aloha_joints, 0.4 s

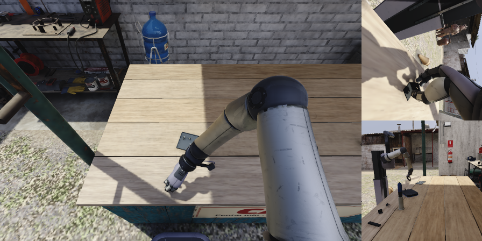R joints 118 4 20 111 -140 34 -9, 338 35 22, 20 38 -90, -88 48 0, 19, tips 12 23 104, 20 55 105, 5 56 105, -9 34 55. Torso joints 738. Base. Head 0 50. Camera 128 -1 647, 64 0 -77, 0 -100 0
[2.051, 0.067, 0.344, 1.933, -2.447, 0.589, -0.149, 0.24, 0.012, 0.023, 0.104, 0.020, 0.055, 0.105, 0.005, 0.056, 0.105, -0.009, 0.034, 0.055, 0.738, 0.000, 0.000, 0.000, -0.001, 0.871]

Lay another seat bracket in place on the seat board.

[2.124, -0.272, 0.244, 1.773, -2.466, 0.829, 0.251, 0.24, 0.013, 0.024, 0.104, 0.020, 0.055, 0.105, 0.005, 0.055, 0.105, -0.009, 0.034, 0.054, 0.738, 0.000, 0.000, 0.000, 0.000, 0.871]
